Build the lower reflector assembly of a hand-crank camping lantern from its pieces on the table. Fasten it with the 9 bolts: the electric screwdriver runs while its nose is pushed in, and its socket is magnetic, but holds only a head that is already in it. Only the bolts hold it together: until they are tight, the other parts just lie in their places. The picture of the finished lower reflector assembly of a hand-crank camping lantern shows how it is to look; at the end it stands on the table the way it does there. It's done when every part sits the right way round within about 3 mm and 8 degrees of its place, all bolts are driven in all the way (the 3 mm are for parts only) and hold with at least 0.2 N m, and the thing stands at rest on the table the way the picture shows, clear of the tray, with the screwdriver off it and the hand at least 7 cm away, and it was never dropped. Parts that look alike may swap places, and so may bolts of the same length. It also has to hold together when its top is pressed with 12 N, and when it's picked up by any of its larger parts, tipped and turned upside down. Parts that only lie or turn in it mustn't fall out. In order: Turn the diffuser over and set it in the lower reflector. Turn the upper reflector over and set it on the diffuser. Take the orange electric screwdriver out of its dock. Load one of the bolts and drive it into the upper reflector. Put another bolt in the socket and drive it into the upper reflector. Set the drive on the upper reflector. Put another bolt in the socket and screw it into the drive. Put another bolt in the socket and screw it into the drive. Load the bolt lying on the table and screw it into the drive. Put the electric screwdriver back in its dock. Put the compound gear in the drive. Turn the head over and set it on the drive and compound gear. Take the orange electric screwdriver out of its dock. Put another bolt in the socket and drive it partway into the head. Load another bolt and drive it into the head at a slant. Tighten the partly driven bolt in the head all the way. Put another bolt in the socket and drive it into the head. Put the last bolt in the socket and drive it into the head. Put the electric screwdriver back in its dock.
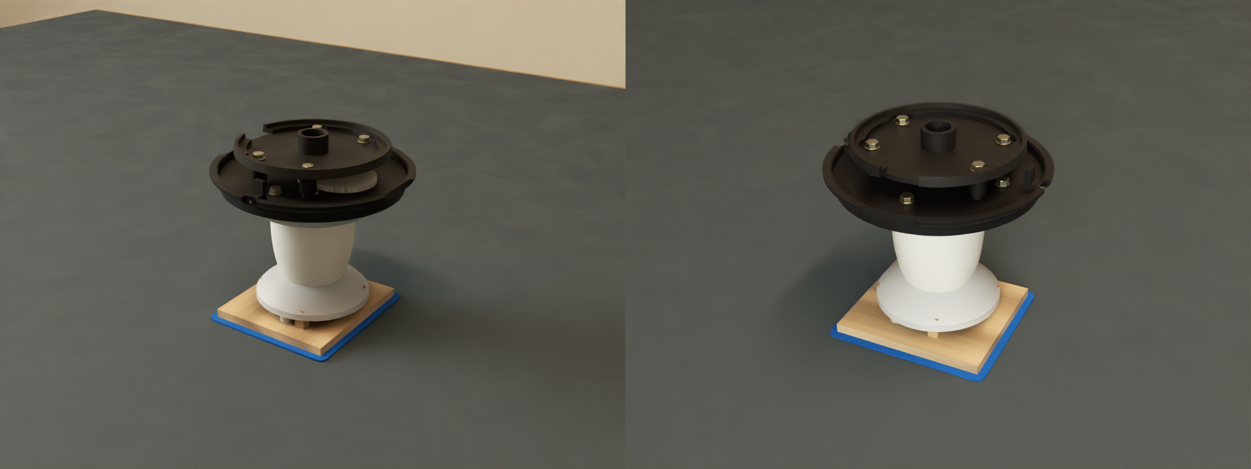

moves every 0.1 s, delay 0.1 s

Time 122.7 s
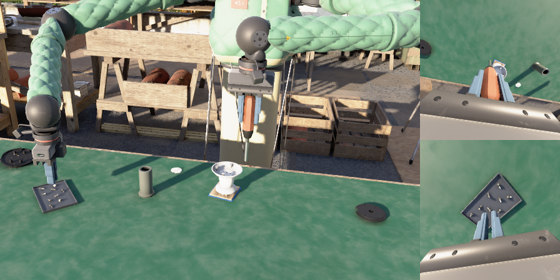C525 R390653497496600505504495600009e369561615 L526601485500600500402500518029e648539525

R498501498500518502500
R499501497500517502500
R499500497500517502500
R498500497500517503500e510504485
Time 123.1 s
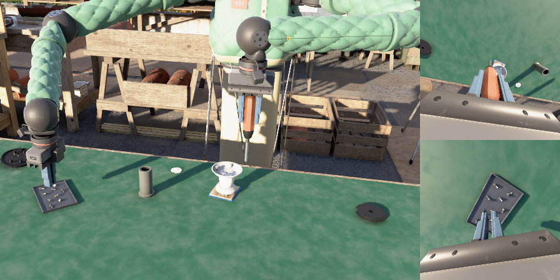C525 R389655495495600507531495595009e371563613 L526601485500600500402500518029e648539525

R497500498500517503500
R498500497500517503500
R498502498499516502500
R499505498499514502500
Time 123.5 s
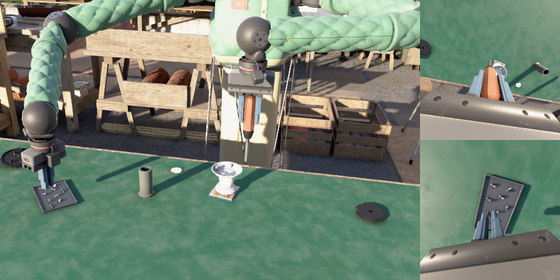C525 R387656494493599508555497584009e372563610 L526601485500600500402500518029e648539525

R500508498500511502500
R501510498500506501500
R500509500500503501500
R500507501
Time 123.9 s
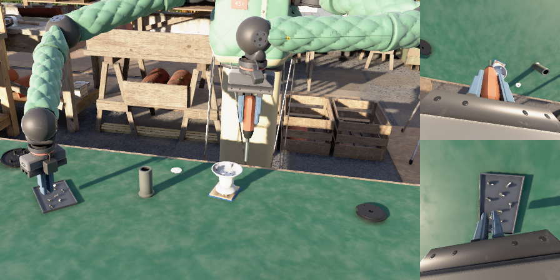C525 R387660492492599509566498575009e374566608 L526601485500600500402500519029e648539525

R501504501
R501501501
hold
hold
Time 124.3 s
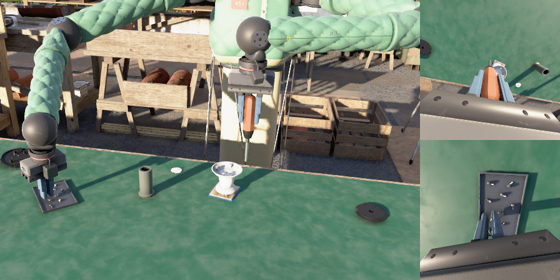C525 R387662492492599509566498575009e374567608 L526601485500600500402500518029e648539525

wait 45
R501499501499499500500
R501500501499498500500
R500501501500498500500
R501501500500498500500
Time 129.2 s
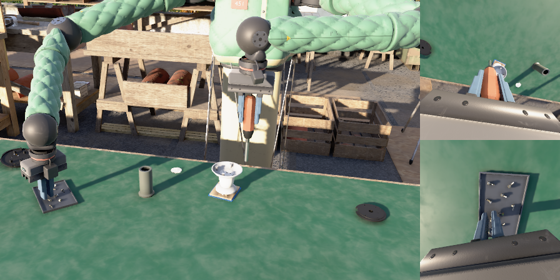C525 R386663492492599509565499576009e374567608 L526601485500600500402500518029e648539525

R501502500e508503489
R501502501 Le493500498
R502501501
R502501501 L501497501
